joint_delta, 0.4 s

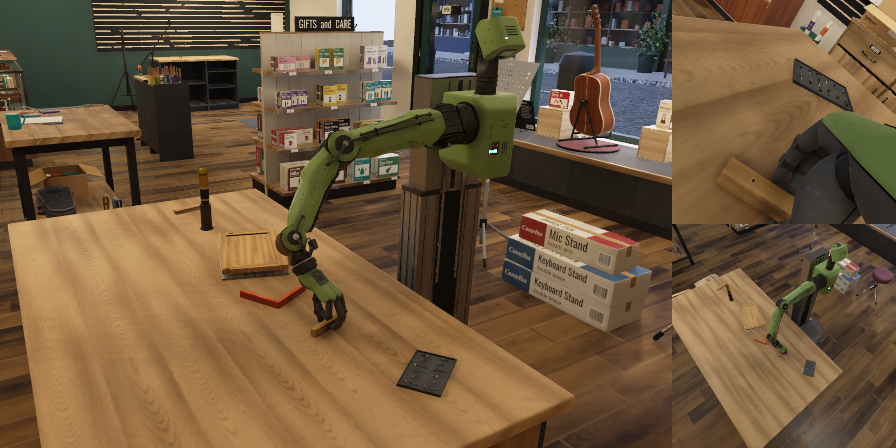R joints -57 84 54 51 67, 247 -639 20, -1 3 -100, 92 38 0, 34, tips 15 23 124, 24 71 125, 6 71 125, -10 40 66. Torso joints 662. Base. Camera 1382 -1263 750, -82 46 -34, 49 87 1

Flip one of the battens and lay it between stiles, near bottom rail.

R500500500500500489t500506500i500494500m500493500r500500500 B500500500
